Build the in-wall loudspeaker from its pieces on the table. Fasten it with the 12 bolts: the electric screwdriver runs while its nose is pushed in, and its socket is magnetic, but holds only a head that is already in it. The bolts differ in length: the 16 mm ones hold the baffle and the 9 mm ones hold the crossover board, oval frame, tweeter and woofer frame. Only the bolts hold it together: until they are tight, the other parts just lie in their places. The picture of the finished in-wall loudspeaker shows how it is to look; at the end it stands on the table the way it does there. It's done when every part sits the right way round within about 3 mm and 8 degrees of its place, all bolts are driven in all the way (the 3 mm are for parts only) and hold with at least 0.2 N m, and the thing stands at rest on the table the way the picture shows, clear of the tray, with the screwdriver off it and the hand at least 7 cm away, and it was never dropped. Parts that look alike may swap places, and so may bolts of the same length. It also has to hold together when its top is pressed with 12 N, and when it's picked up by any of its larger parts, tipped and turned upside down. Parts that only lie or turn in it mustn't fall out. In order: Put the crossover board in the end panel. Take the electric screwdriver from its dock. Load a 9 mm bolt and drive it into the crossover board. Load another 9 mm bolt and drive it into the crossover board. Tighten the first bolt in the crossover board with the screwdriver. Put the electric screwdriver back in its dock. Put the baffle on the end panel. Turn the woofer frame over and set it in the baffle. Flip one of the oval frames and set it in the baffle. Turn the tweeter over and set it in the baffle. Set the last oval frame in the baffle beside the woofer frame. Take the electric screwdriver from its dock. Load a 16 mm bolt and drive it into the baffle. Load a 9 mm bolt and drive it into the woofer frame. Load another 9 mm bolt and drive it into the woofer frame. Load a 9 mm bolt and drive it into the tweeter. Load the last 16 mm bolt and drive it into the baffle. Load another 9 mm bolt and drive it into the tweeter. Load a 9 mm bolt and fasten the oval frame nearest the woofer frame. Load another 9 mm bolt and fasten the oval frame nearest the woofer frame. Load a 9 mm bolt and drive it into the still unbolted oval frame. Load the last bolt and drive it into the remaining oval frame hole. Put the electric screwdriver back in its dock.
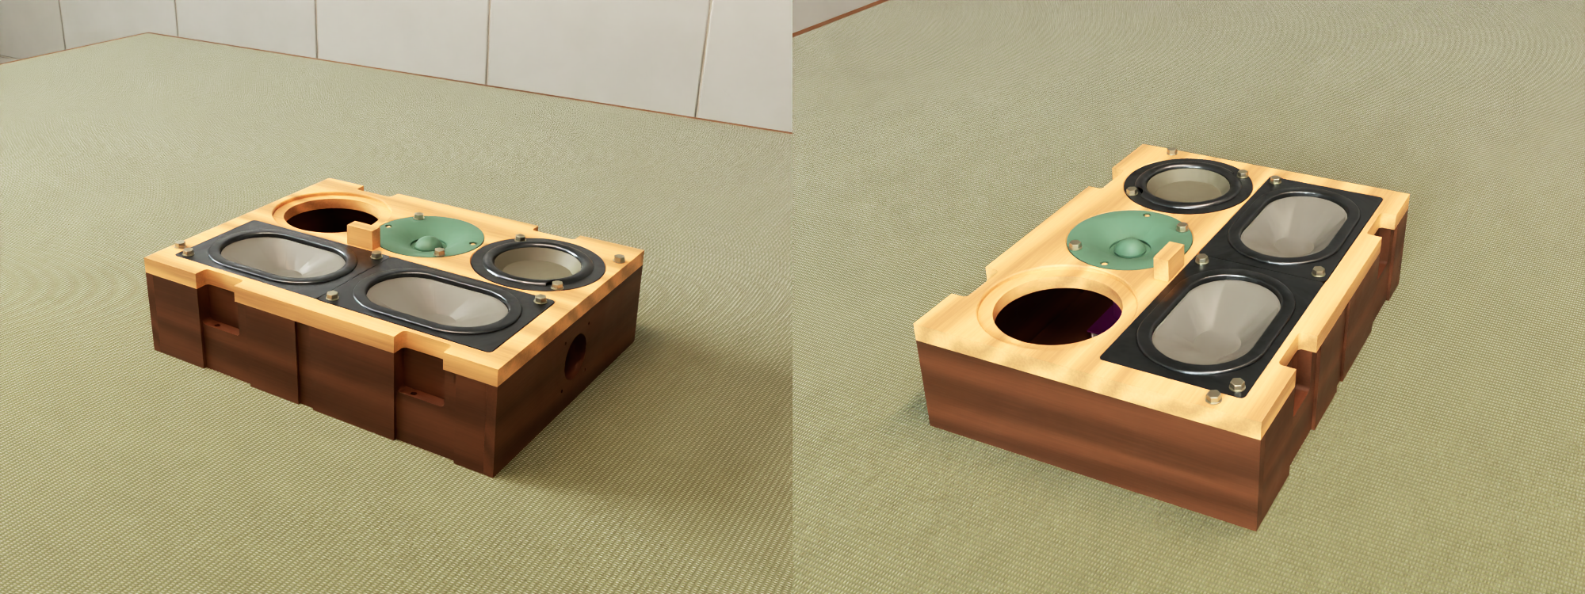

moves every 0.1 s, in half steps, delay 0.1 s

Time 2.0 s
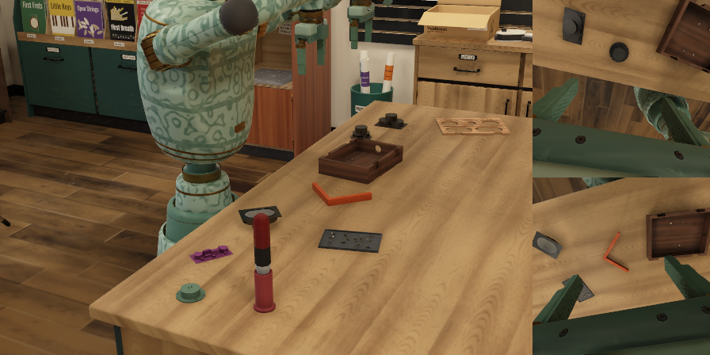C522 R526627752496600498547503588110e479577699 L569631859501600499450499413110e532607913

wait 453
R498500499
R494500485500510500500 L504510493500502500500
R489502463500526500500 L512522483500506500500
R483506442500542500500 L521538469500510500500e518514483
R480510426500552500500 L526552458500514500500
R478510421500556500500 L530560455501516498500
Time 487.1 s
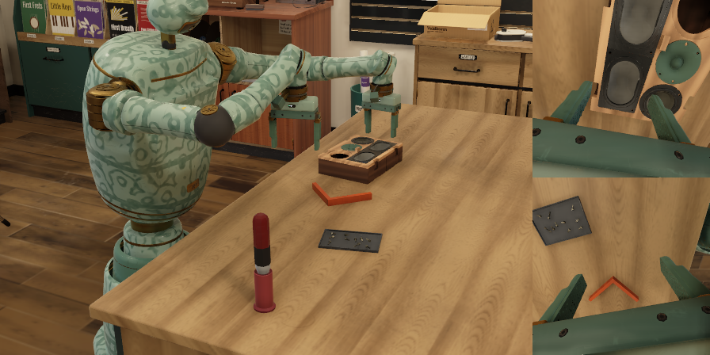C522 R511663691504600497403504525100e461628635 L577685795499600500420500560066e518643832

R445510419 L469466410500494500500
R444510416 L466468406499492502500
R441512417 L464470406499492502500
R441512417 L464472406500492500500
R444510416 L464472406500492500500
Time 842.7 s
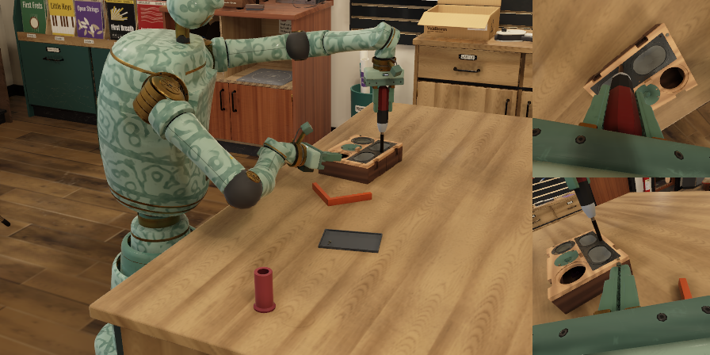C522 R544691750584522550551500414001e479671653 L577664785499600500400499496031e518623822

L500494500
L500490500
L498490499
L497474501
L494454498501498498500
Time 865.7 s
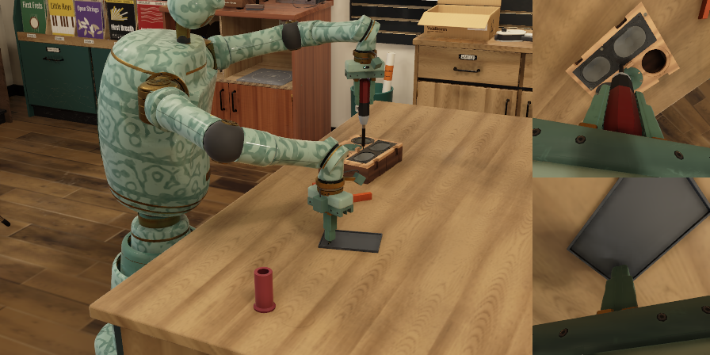C522 R528712662500600504568504426000e471632628 L564660790499600499400499496031e514618839

R499506504 L497500501
R503502509
R504502512 L498500499
R506502513
R506502513
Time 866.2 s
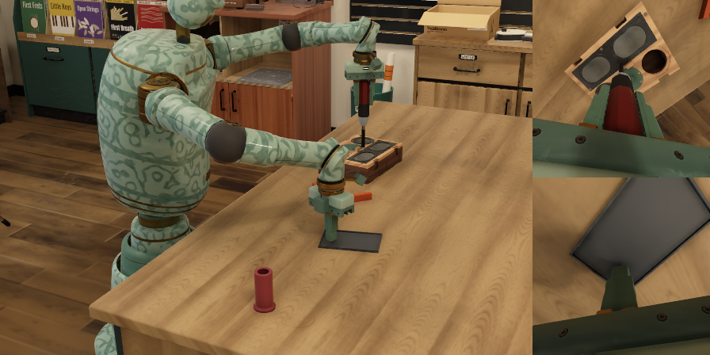C522 R529713664500600504568503426000e473633629 L563661790499600499400499496031e514619839

R506502513
R504502512 L498498499
R504504512
R506504513 L499500502
R506504513 L499502502
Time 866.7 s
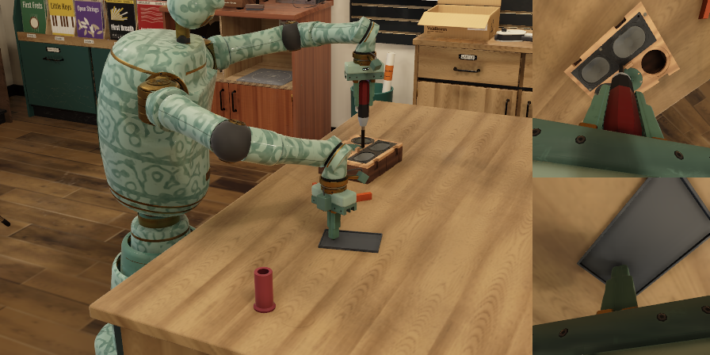C522 R531713667500600504568503426000e476633631 L563661790499600499400499496031e514619839

R505498510
R501492504500500500514
R497484497500494500507 L500502500
R491478489497486501496
R489478484496480505500
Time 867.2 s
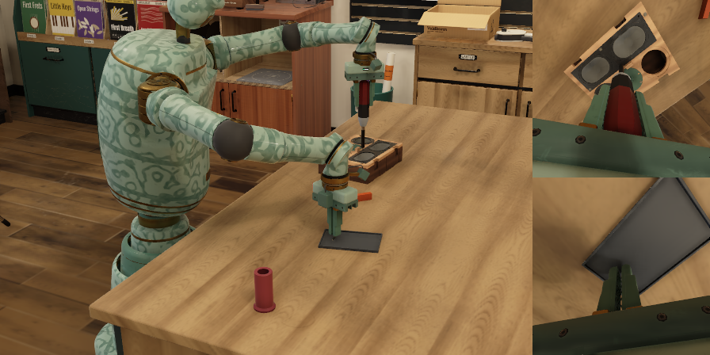C522 R531711668499600504570503429004e476633631 L563661790499600499400499496031e514619839

R489480482496478505500
R492486487497484503500
R494494494497494501500
hold
hold
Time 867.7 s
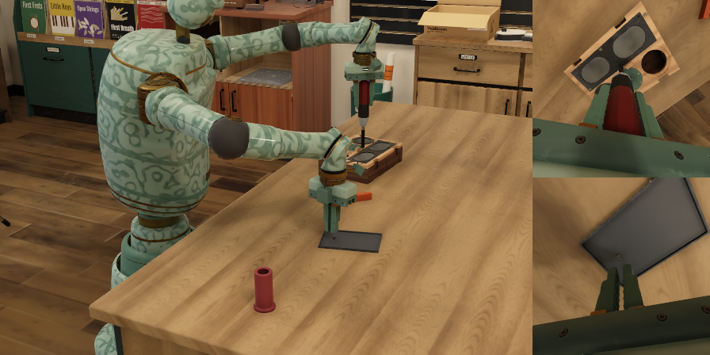C522 R529708664496600501578503438007e474631630 L563661790499600499400499496031e514619839

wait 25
R500506500500502500500
R499516502500508500500
R499522504500508500500
R499520502
R500516500500502500500
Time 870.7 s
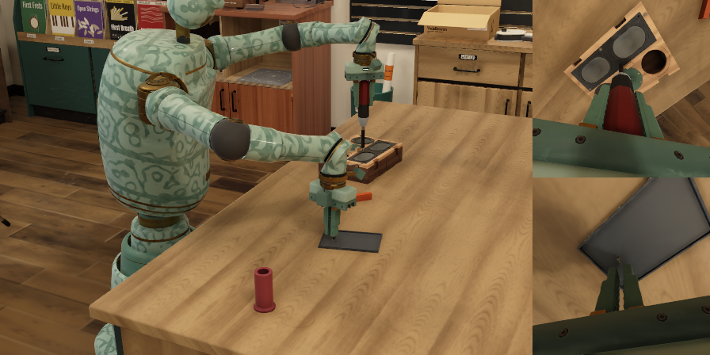C522 R529711664496600501576504435007e475632630 L563661790499600499400499496031e514619839

R500510500
R500508500
R500508500
R499506502
hold
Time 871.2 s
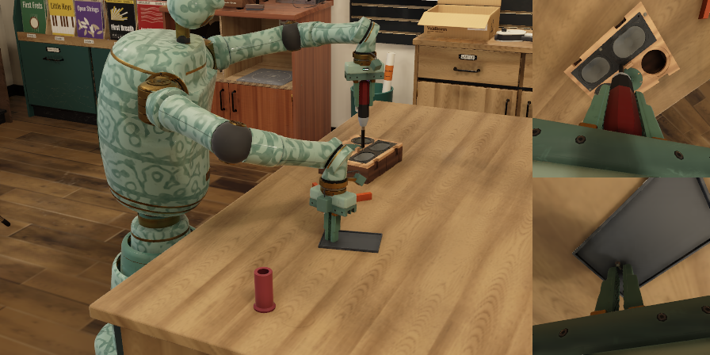C522 R529714664496600501575504434007e476634631 L563661790499600499400499496031e514619839

hold
R500500500500500500503
R500500500500500500503e502492501
R500500500500500500497
hold
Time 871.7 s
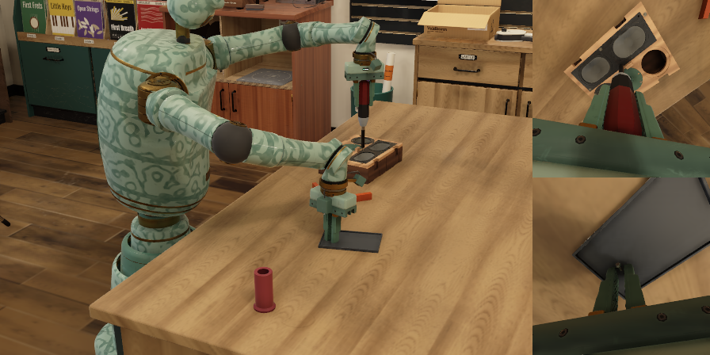C522 R529714664496600501575504434010e476634631 L563661790499600499400499496031e514619839

hold
hold
R498500499500500500495
hold
hold
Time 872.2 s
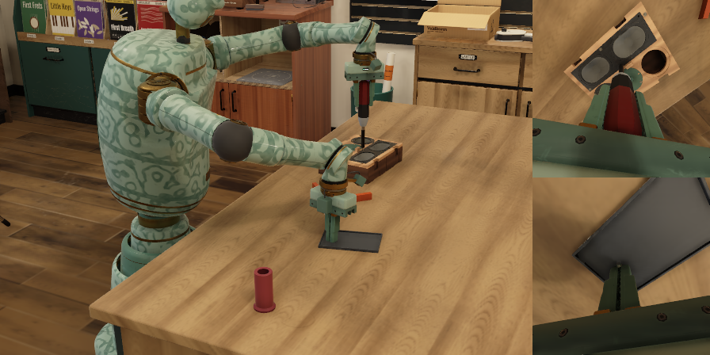C522 R529714664496600501575504434001e476633631 L563661790499600499400499496031e514619839

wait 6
L500500500
L500494500
L500494500
L500494500
hold
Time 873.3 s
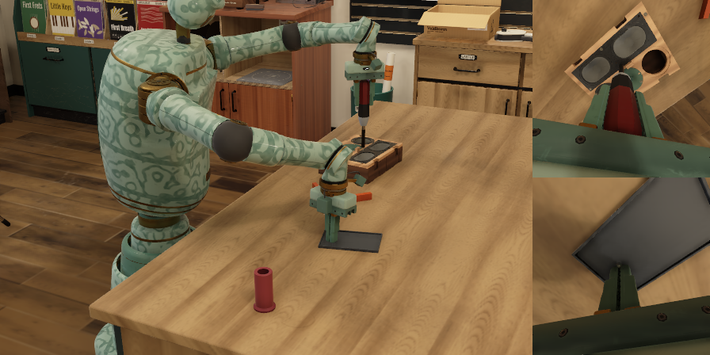C522 R529714664496600501575504434001e476633631 L564661790499600499400499496031e514619839

hold
L497498501
hold
L498500499
hold
L500500500
L499500502
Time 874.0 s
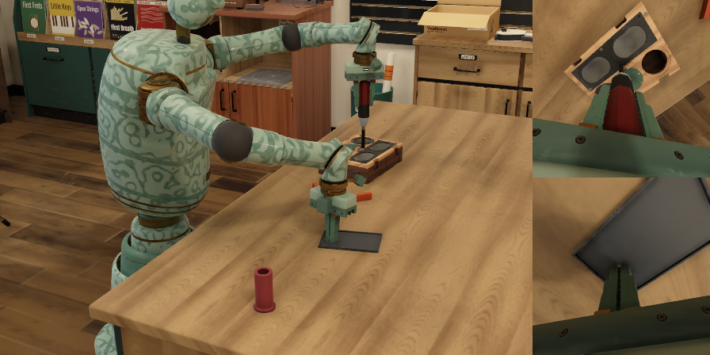C522 R529714664496600501575504434001e476633631 L564661790499600499400499496031e514619839

hold
hold
hold
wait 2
L498498499503500499500
hold
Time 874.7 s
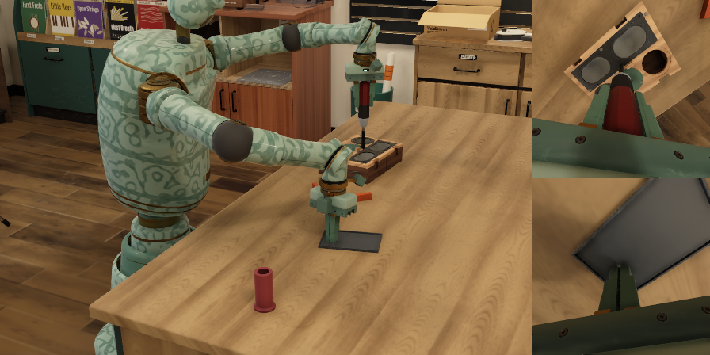C522 R529714664496600501575504434001e476633631 L564662790499600499400499496031e514619840

R500488500 L498500499
R499468502 L499504502
R501450509501500496500 L497508501
R502444520504502493500 L499512502
R508456547512506483500 L499514502
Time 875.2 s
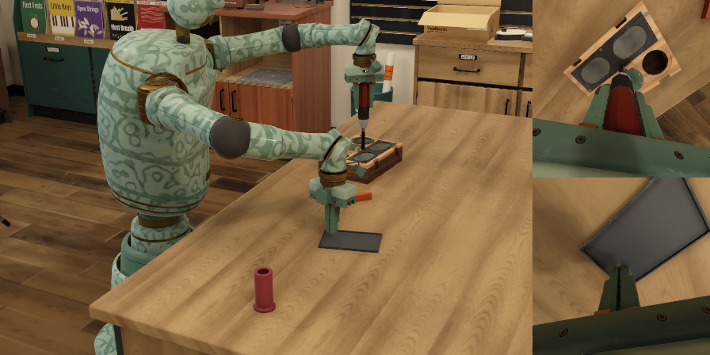C522 R530707666498600502575503434001e475631630 L563663790500600500400500496031e514620840

R514474578520508471500
R517486596525510462500 L499510502
R517488602528512459500
R517488602528512459500e498518499
R517486602528510459500
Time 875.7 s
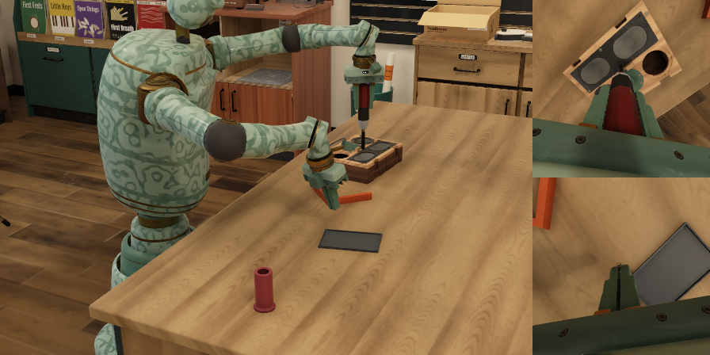C522 R534702688528594520568495427001e472632628 L563664790500600499400500496031e514620840

R516484604528510459500
R515482606530510459500 L499510502
R514480606532508460500
R512480603532506462500
R512480603534506461500 L499510502
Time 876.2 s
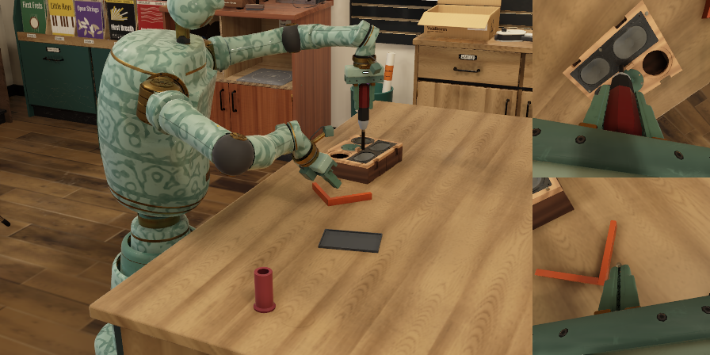C522 R539697719563567540559493419001e477645634 L563664790500600500400500496031e514621840

R514480604534506461500
R513478601533506463500 L499510502
R513480595531508464500
R510484577528506467500
R505486556521504475500 L500510500
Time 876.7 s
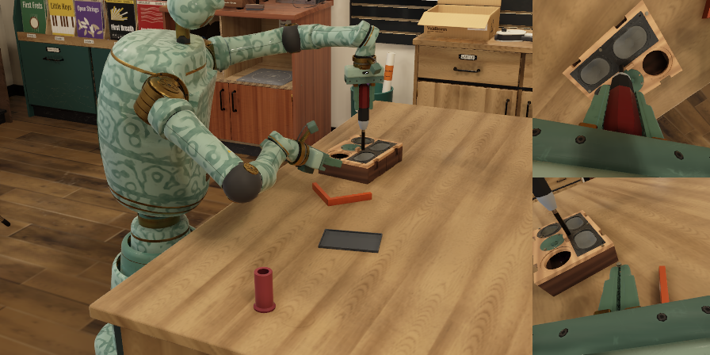C522 R543692745581531550553499415001e479668649 L563664790499600499400499496031e514621840

R501492534513502485500 L500510500
R501498517504502493500
L499510502
R501500503
L499510502
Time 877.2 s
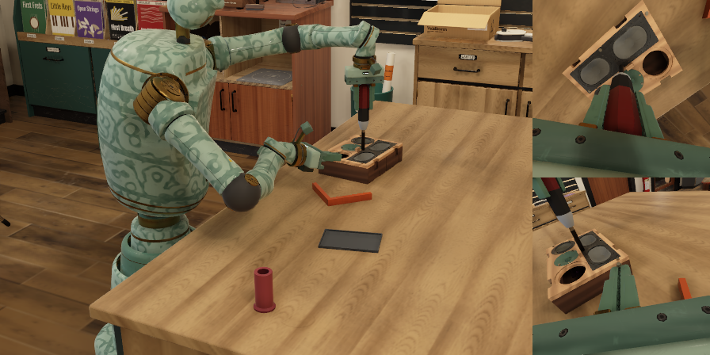C522 R544691750584522550551500414001e478673653 L563664790500600500400500496031e514621840

hold
L499510502
hold
hold
hold
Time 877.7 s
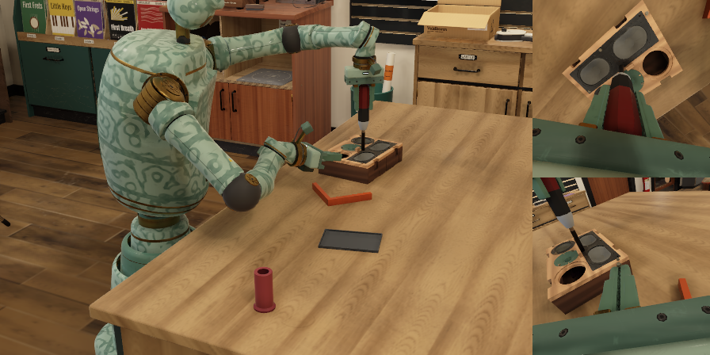C522 R544691750584523550551500414001e478673653 L563664790500600499400499496031e514621840

hold
hold
hold
hold
hold
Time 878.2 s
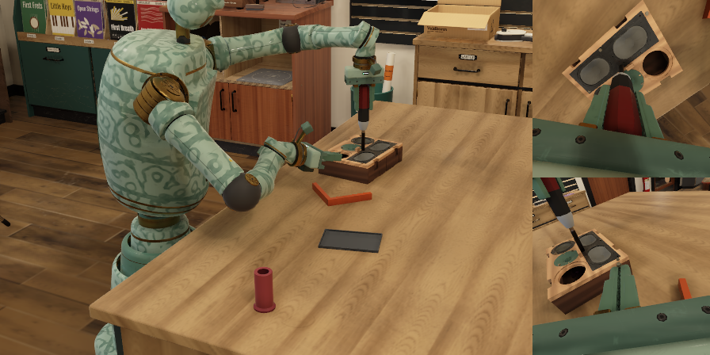C522 R544691750584523550551500414001e478673653 L563664790499600499400499496031e514621840

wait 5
L499504502
L499498502
L500494500
L500492500
L499482502
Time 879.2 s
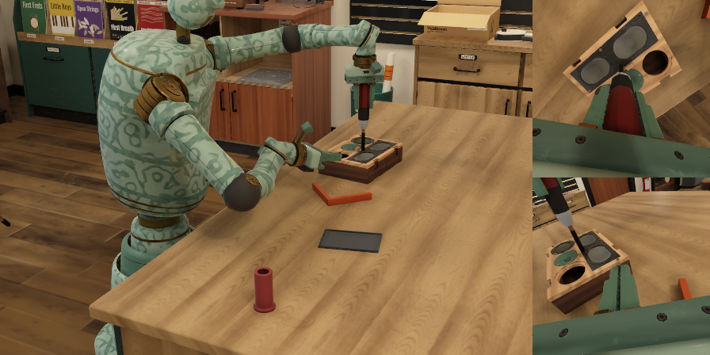C522 R544691750584523550551500414001e478673653 L564663790499600500400499496031e514620839

L497464501
L492452487501492498500
L481454462500480500500
L471460442500470500500
R498500499 L461466426500462500500
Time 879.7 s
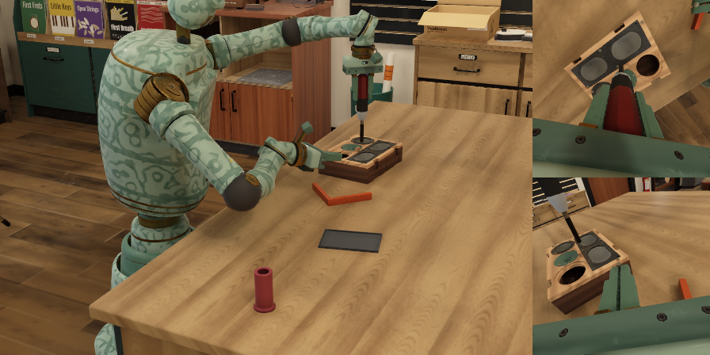C522 R544691750584523550551500414001e478673653 L560654783500600500401500483031e514612835

L457470420500458500500
L457472419500456500500
L460472417498456499500
L459472419498458499500
L461472422500458500500
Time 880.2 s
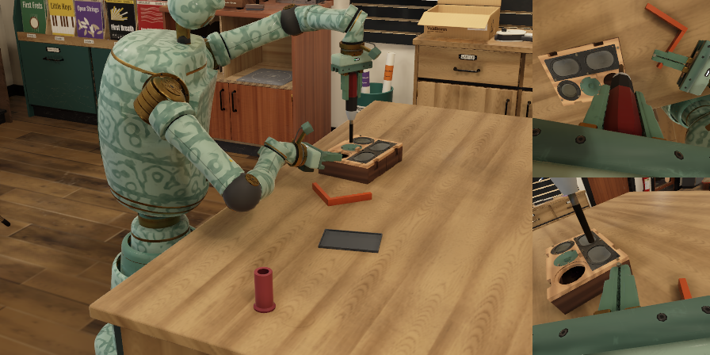C522 R544691750584523550551500414001e478673653 L551648763500600500414500449031e514603825

L462472424500460500500
L468482439500468500500
L480498464500480500500
L492508487498490499500
L497508495
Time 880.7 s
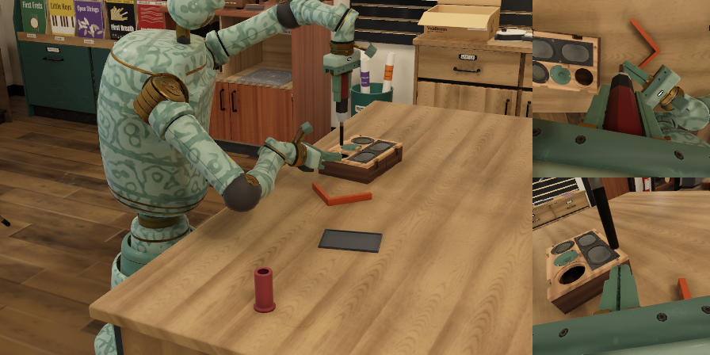C522 R544691750584523550551500414001e478673653 L543645747500600500432500427031e512596812

hold
hold
hold
L497498501
hold
hold
